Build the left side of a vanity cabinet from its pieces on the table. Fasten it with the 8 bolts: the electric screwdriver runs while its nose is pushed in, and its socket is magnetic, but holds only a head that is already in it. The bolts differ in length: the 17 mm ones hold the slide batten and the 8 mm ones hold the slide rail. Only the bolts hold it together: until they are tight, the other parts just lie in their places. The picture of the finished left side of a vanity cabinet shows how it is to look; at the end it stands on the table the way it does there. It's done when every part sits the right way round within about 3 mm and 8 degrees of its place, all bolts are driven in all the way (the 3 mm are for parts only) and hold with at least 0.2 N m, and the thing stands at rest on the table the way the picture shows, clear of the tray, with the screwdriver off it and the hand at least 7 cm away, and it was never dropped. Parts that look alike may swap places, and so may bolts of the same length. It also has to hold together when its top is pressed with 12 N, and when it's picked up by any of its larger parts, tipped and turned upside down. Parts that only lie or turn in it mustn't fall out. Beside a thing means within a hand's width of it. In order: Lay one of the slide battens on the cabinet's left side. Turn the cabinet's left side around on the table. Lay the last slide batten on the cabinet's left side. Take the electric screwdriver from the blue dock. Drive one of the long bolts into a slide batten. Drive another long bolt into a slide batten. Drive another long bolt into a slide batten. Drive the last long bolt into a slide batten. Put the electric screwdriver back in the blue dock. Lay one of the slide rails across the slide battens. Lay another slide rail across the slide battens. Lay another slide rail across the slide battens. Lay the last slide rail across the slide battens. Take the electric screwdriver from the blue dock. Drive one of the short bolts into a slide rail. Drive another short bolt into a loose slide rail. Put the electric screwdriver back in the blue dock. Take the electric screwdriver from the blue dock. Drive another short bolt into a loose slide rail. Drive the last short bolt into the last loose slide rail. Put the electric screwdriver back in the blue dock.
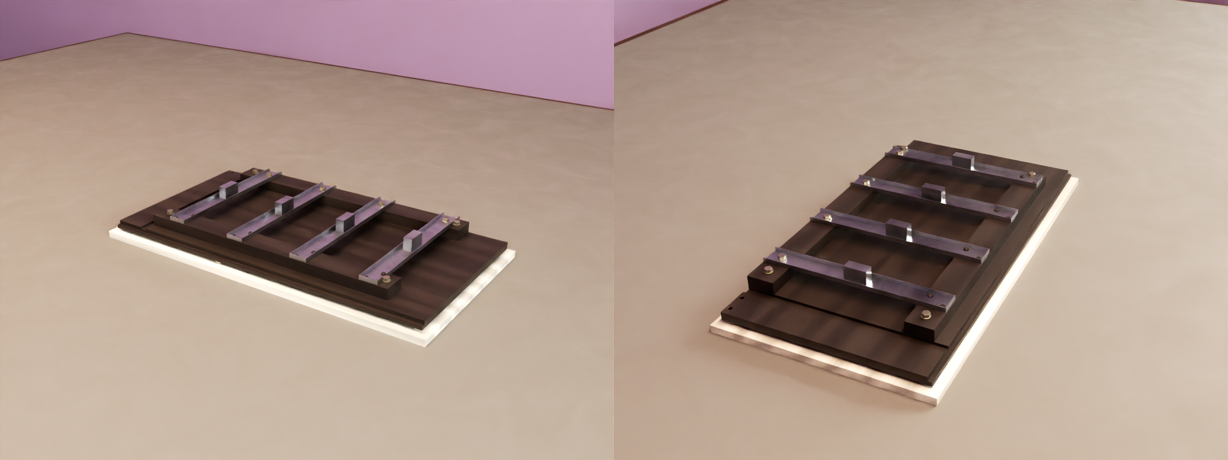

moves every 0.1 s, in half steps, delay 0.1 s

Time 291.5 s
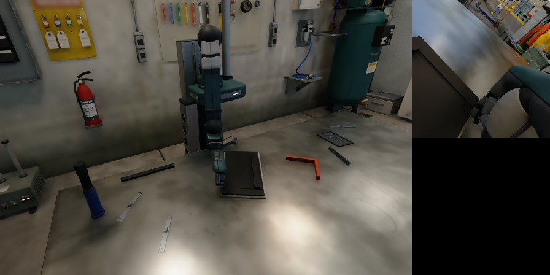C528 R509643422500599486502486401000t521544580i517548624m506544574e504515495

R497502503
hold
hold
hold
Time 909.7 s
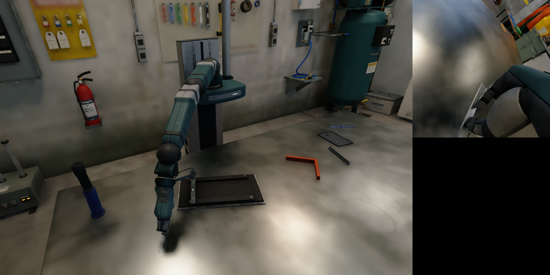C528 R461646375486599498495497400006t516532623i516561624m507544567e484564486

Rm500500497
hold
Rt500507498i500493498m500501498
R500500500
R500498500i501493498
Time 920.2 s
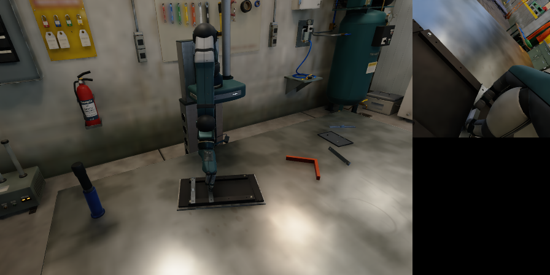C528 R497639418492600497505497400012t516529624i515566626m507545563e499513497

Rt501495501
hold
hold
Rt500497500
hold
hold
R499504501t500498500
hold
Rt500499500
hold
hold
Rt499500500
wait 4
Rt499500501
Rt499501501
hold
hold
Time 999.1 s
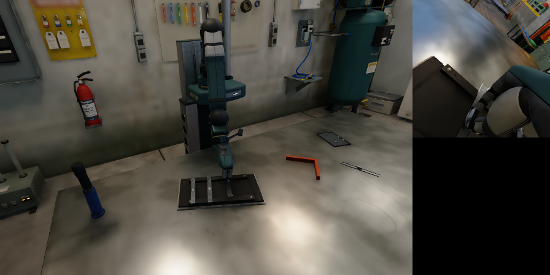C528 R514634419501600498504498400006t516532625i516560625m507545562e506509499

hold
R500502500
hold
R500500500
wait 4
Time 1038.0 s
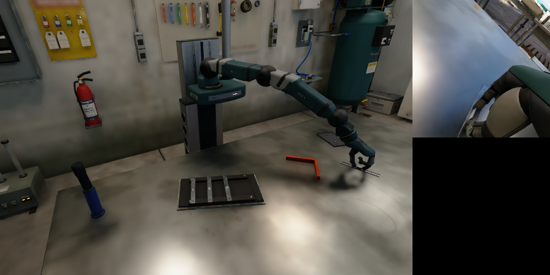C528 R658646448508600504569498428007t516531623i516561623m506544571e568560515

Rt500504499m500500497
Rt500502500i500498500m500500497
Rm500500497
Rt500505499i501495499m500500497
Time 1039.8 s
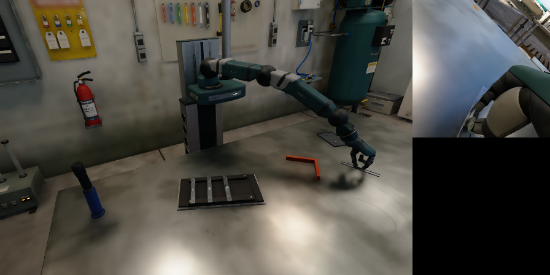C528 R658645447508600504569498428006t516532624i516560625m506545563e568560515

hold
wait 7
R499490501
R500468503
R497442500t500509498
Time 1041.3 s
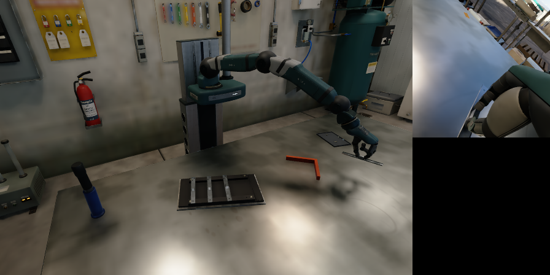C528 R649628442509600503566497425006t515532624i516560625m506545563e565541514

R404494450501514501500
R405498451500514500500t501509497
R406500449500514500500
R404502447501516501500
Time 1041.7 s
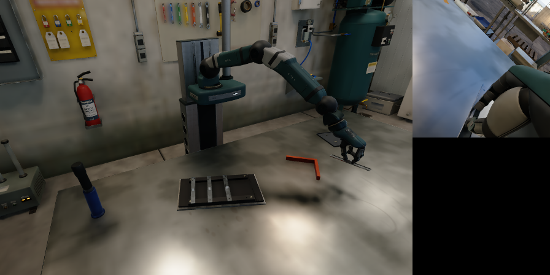C528 R630628432509600503557497418006t515532624i516560625m506545563e557532509

R403502451501516501500
R401502458500516500500t501508498
R401502464500514500500
R399504468500514500500
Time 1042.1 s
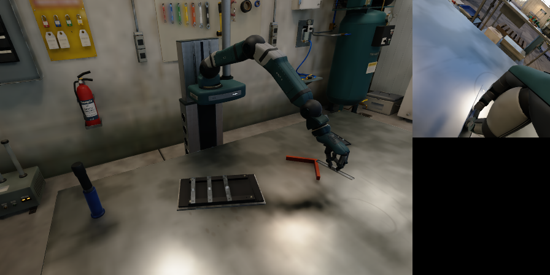C528 R612629425509600502549497413006t515532624i516560625m506545563e548526505

R396502471500516500500
R393496474500516500500
R395496475501516501500
R396498479501516501500
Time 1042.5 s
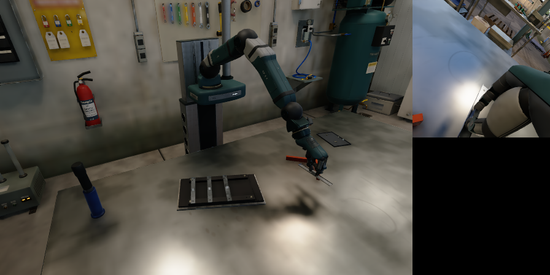C528 R591629420509600501538497408006t515532624i516560624m506545563e539520503

R394500484500516500500
R393502488500516500500
R393498488501516501500
R393496491501516501500
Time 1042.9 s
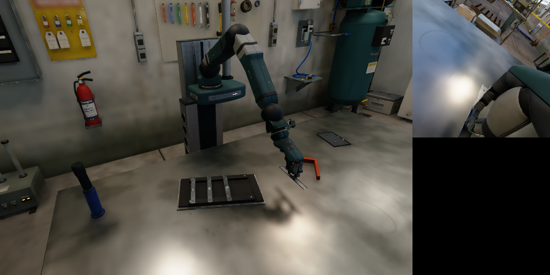C528 R569629417509600500527497404006t515532624i516560624m506545563e530515501

R391496495500516500500
R391498500500518500500
R394500506500518500500
R396502509500516500500
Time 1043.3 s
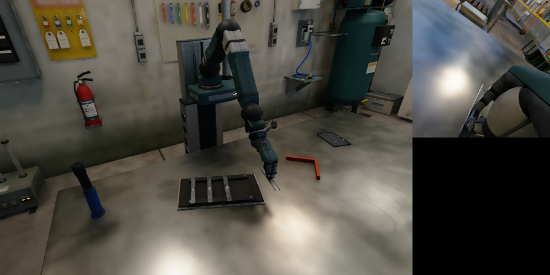C528 R545628417509600498513497401006t515532624i516560624m506545563e520510501

R399506512501516501500
R415512511501514501500
R445524505
R473530503500504500500
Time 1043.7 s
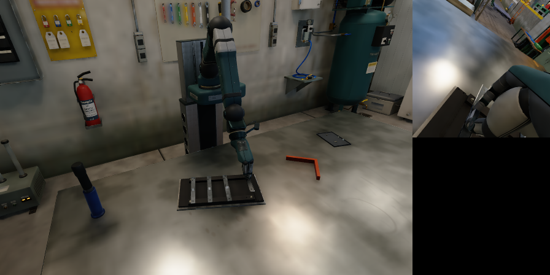C528 R531631419509600498505497400006t515532624i516560624m506545563e513509501

R489520500
hold
hold
hold
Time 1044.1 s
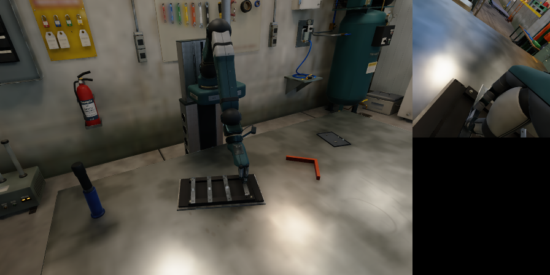C528 R530633419508600498504497400006t515532624i516560624m506545563e513510499

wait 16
Rt502509498
R499508501
R500518503
R500522503500500500500
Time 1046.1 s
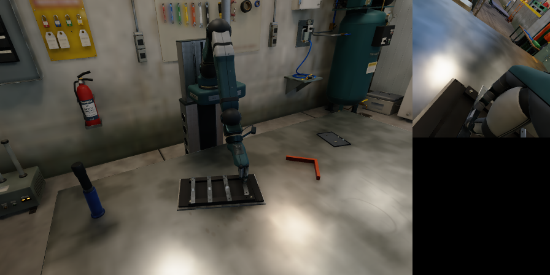C528 R529635420508600498504497400006t516532624i516560624m506545563e513511499

R500520503
R497514503t500508498
hold
hold
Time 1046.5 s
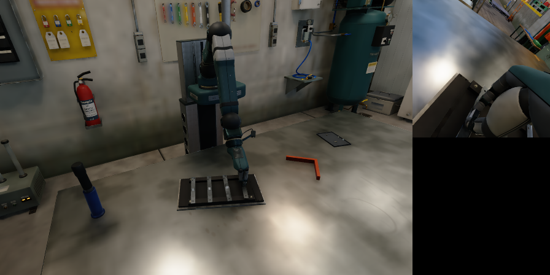C528 R529638420508600498504497400006t516532624i516560624m506545563e513513497

hold
hold
R500500500
R503504500
R503508500
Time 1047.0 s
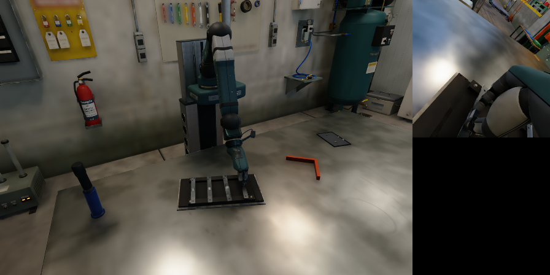C528 R529639420508600498504497400006t516532624i516560624m506545563e513513497

R503508500
R501506501
R501506501
hold
R499506501
hold
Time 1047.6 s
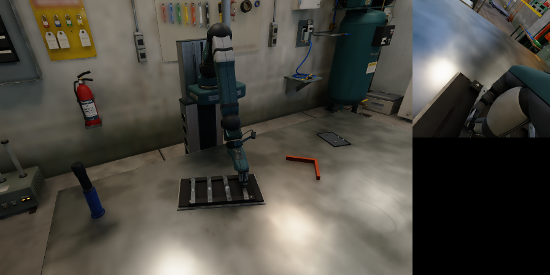C528 R530639420509600498504497400006t516532624i516560625m506545563e513514497

R500506500
R501506499
hold
R501506499
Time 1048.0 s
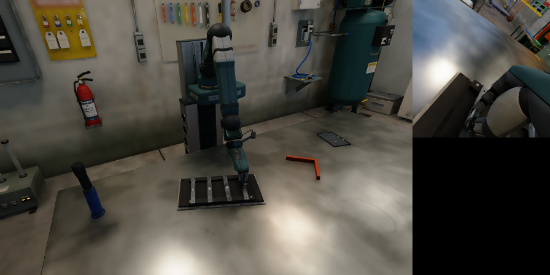C528 R530639420509600498504497400006t516532624i516560624m506545563e513514497

R503506500
hold
R500506503
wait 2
R499508501
hold
R500506500
hold
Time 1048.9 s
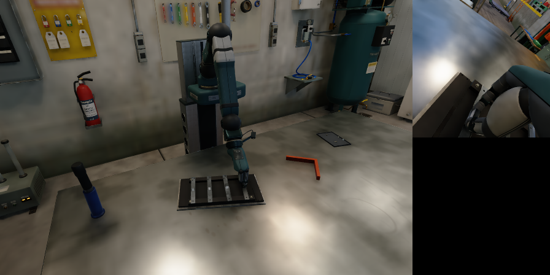C528 R530639420509600498504497400006t516532624i516560625m506545563e513514497

Rt500505498i501494498
Rt500502500i500498500
Rt500499500i500501500
Rt500497500i500504500
Rt500496500
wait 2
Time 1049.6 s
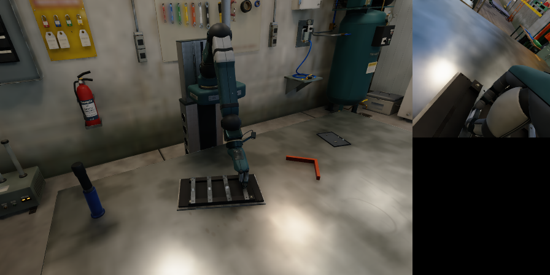C528 R530639420509600498504497400010t516530624i516564625m506545563e513514497

Rt500496501
hold
Rt500495501
R500504503
R500502503
Rt501495501
R500502500
hold
R500502500
Rt500497501
hold
Rt500498501
hold
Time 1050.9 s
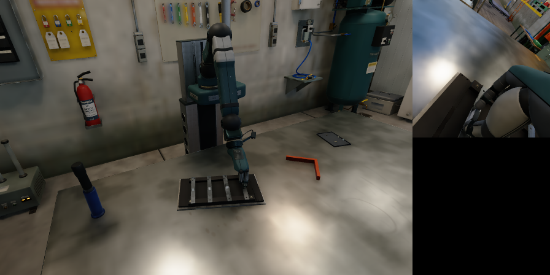C528 R530639420509600498504497400013t516527624i516564625m506545563e513514497

hold
Rt500499500
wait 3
Rt499499500
hold
hold
Ri500501501m500499505
Rt500501500
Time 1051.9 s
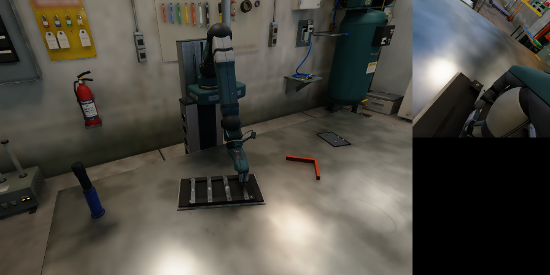C528 R530639420509600498504497400014t516526624i516564625m506545563e513514497

Ri500501500
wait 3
Rt500500499
hold
hold
Rt499500500i500501500m500500502
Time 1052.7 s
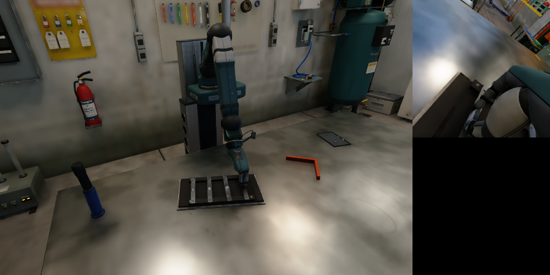C528 R530639420509600498504497400014t515526624i516567625m506544569e513514497

Rt499499501
Rm500500502
Ri499501500m500500502
Rm500500502
Rm500500502
Rm500500502
R500494500m500500502
R500482500m500500502
R494472500m500500502
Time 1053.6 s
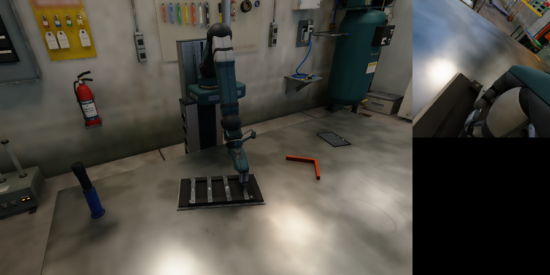C528 R530637420509600498504497400015t515526625i515567625m507543573e513513498

R484466501500502500500
R476468501500504500500
R473470498500506500500
R477478496
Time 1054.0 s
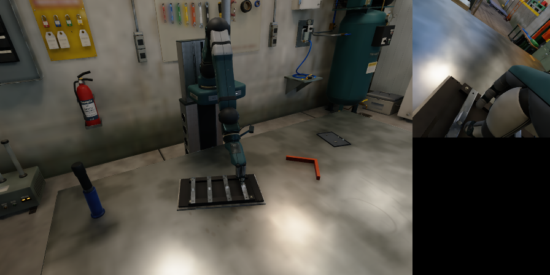C528 R525631420509600497501497400015t515526625i515567625m507543574e511508501

hold
R496498501
hold
hold
hold
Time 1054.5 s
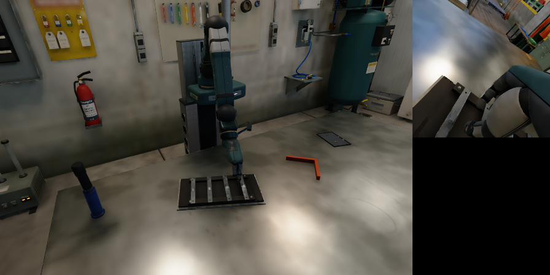C528 R524630420508600497501497400015t515526625i515567625m507543574e510507501

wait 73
Rt505502500i501501500m500500501
Rt528514497i502500496m499502509
Rt547533485i505509489m498513521
Rt547550469i505511483m498529531
Rt524556459i505510487m499536528
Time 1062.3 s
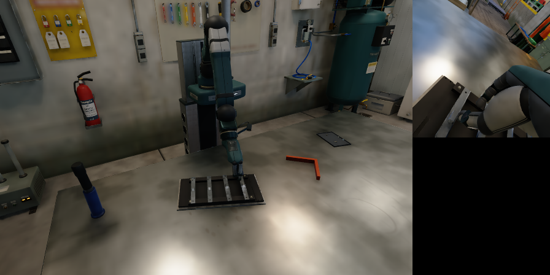C528 R524630420508600497501497400000t561553613i519573614m505554595e510507501

Rt503541468i504508493
Rt497521483i502504496m501516506
Rt496509493m500507501
Rt498503498m500503500
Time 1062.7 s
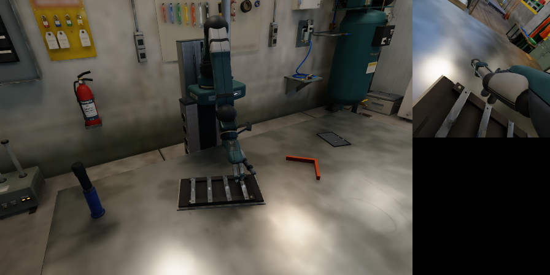C528 R524630420508600497501497400000t566593582i523580606m505582611e510507501

hold
Rt499501499
hold
hold
R500482500
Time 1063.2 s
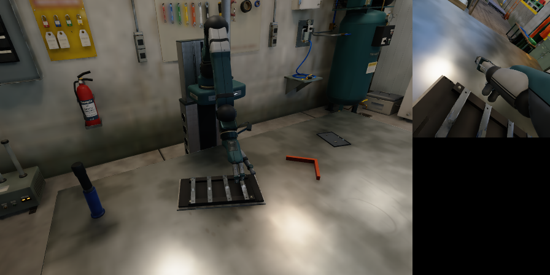C528 R524630420508600497501497400000t565596580i523580605m505584611e510507501

R497458500
R476448489498496507500
R449456471495488518500
R424476456493482525500
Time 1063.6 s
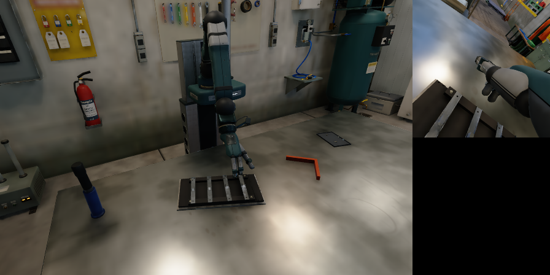C528 R517620416500600495507495400000t565596580i523580605m505584611e508503504

R411492452492478529500
R404498453492478532500
R400498454493478534500
R395496455496478534500
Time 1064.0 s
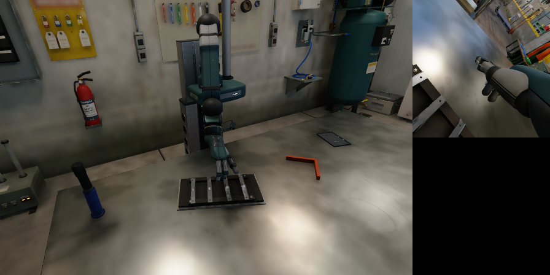C528 R496620406479597489524494403000t565596580i523580605m505584611e500506501

R393496458496480534500
R392494464496480534500
R395494469496480534500
R398494472496480534500
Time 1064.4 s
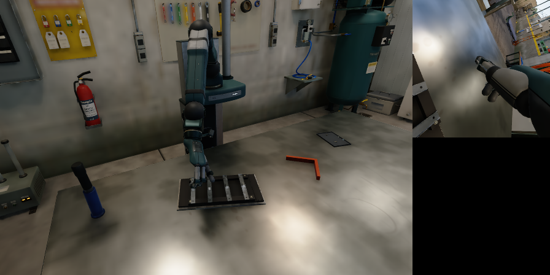C528 R474618398458589483539500408000t565596580i523580605m505584611e492511499

R396494474497480535500
R393494476500482535500
R392494478500482535500
R390494479503482535500
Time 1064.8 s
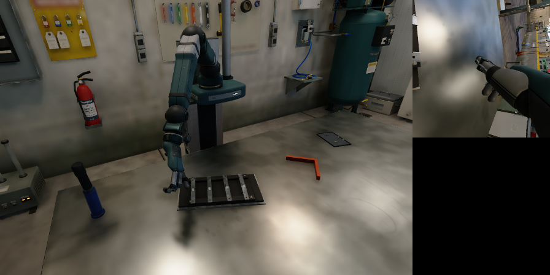C528 R451617393440576476550512414000t565596580i523580605m505584611e484516497

R386492480503482535500
R385490482503482535500
R387488485504482537500
R391488489506484536500
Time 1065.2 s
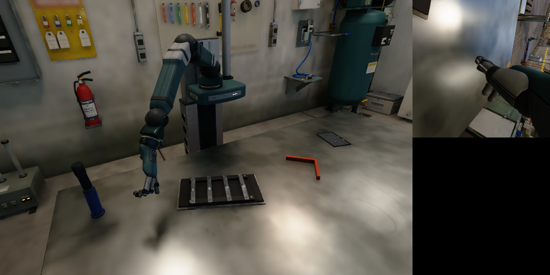C528 R430614389427562470555527421000t565596580i523580605m505584611e476524496

R397488495504484534500
R414488498505488528500
R436490499503490521500
R462494500504494513500
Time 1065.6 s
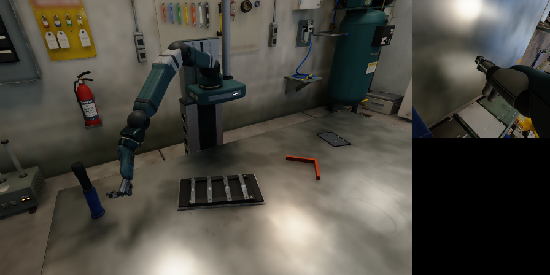C528 R411611388418546465555542427000t565596580i523580605m505584611e469529496

R484498501
hold
hold
hold
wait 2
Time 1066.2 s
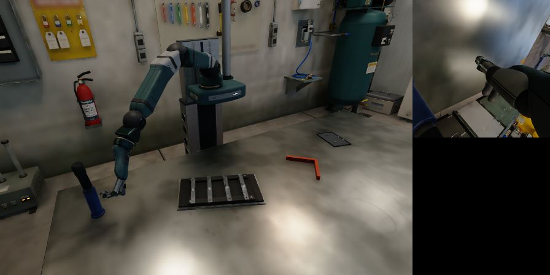C528 R410611388418546465555543428000t565596580i523580605m505584611e469530496

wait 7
R489500497500502500500
R465504492499504501500
R441506489499506501500
R422506493500510500500
R421502506500510500500
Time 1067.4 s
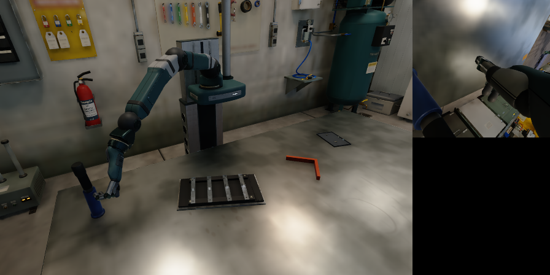C528 R399612387417545469551543425000t565596580i523580605m505584611e464539495

R434498529500510500500
R452496539499508501500
R468496536499506501500
R476500530500506500500
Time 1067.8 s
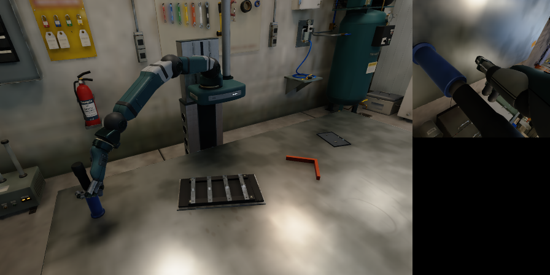C528 R388611393415545473546542422000t565596580i523580605m505584611e460539498

R481500526
R482500525500504500500
R484498521500504500500
R485502516
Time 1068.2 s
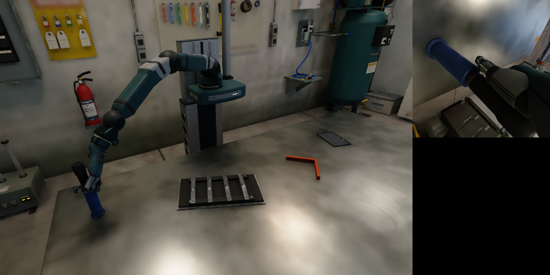C528 R384611398414545476544542421000t565596579i523581605m505584611e458536500

hold
Rt500499502i501499499
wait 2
Rt500498503m500496499
Rt500499502i500499500m500486492
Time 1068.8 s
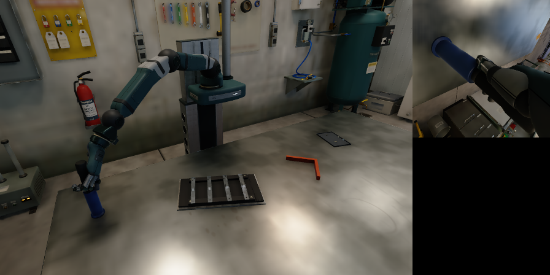C528 R384611399414545477544542421000t565597578i523581605m505583611e458536500

Rm500486492
Rm500487491
R497500500m500489490
R496500496m500490490
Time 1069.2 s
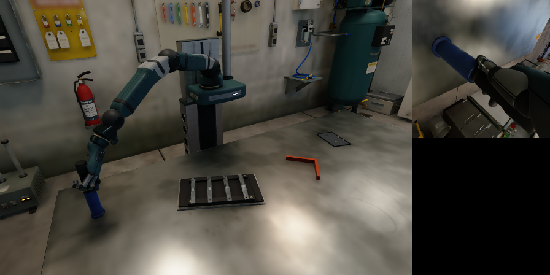C528 R383611399414546477544542421000t565597578i523582605m505566600e458536500

R496500493m500491489
R496500490m500493489
R495502488m500493489
R492500488i500493495m500499499
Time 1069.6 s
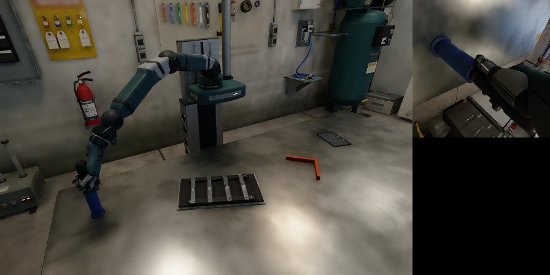C528 R384612398414546477544542421000t567596578i523581605m505557589e458538499

R490498490i500492494m500499497
R489498491i500491495m500498496
R489498494i500492495
R487498495i500491494m500497494
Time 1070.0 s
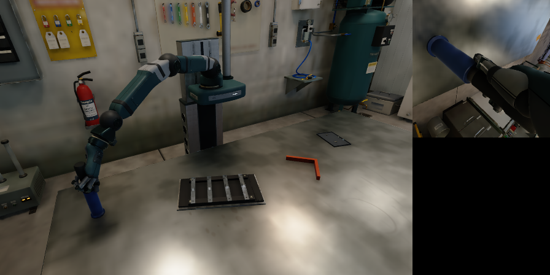C528 R384612396414546476545543422000t569595578i523572599m505554587e458541499

Ri499492494m500497494
Ri499493495m500497494
Ri500494495m500498494
Ri500494495m500498494
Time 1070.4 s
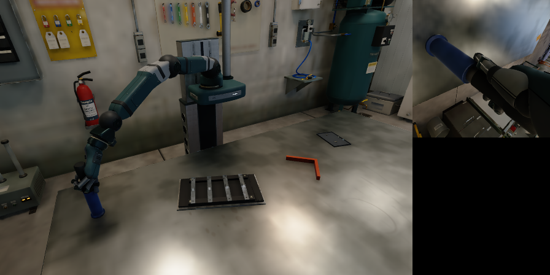C528 R383612395414546476545543422000t570595577i522565595m505550583e458541498

Ri500495495m500498494
Ri500495495m500498494
R490496501i500495495m500498494
R489480500i500495495m500498493
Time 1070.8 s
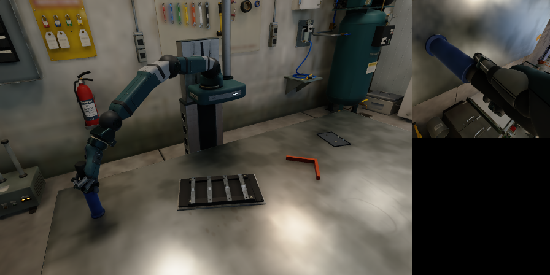C528 R383612395414546476545543422000t570595577i522560593m505546580e458541498

R489460500i500495495
R489442500i500495495m500498493
R493440501i500496494
R499442499i500496494m500499493
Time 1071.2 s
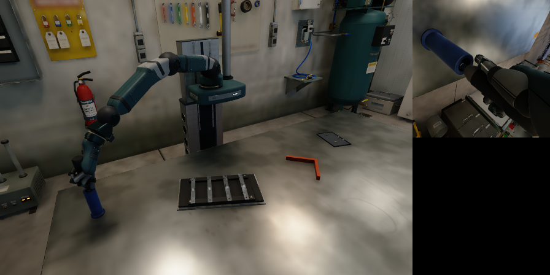C528 R382603395414545476544542421000t566597578i522556590m505543578e458536500

R499440499i500496494m500499493
R497440500500500500500i500496494m500499493
R497442500i500496494m500499493
R496442498i500496494m500499493
